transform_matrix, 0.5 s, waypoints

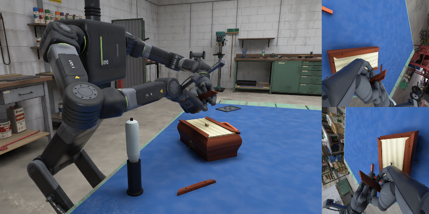R 451 72 210, 11 99 11, 49 5 -87, 9, tips 18 30 106, 18 64 108, 6 44 64, -10 43 57, -22 41 51. L 470 54 218, 0 -100 0, -47 0 88, 8, tips 17 -31 106, 18 -63 107, 6 -45 63, -10 -43 56, -22 -42 51. Base. Camera 639 -885 401, -35 91 -24, 93 36 -1
right matrix: 0.868 0.485 0.105 0.451 -0.146 0.047 0.988 0.072 0.474 -0.873 0.112 0.210; gripper: 0.009; thumb: 0.018 0.030 0.106; index: 0.018 0.064 0.108; middle: 0.006 0.044 0.064; ring: -0.010 0.043 0.057; little: -0.022 0.041 0.051
left matrix: 0.883 -0.469 -0.001 0.470 -0.003 -0.003 -1.000 0.054 0.469 0.883 -0.005 0.218; gripper: 0.008; thumb: 0.017 -0.031 0.106; index: 0.018 -0.063 0.107; middle: 0.006 -0.045 0.063; ring: -0.010 -0.043 0.056; little: -0.022 -0.042 0.051
base: 0.000 0.000 0.000

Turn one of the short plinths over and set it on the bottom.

right matrix: 0.872 0.479 0.101 0.451 -0.135 0.038 0.990 0.072 0.470 -0.877 0.098 0.210; gripper: 0.018; thumb: 0.017 0.024 0.107; index: 0.017 0.071 0.107; middle: 0.006 0.044 0.070; ring: -0.010 0.043 0.061; little: -0.022 0.039 0.056
left matrix: 0.883 -0.470 -0.001 0.469 -0.003 -0.003 -1.000 0.053 0.470 0.883 -0.004 0.218; gripper: 0.000; thumb: 0.018 -0.037 0.104; index: 0.019 -0.057 0.104; little: -0.021 -0.042 0.052
base: 0.000 -0.001 0.001
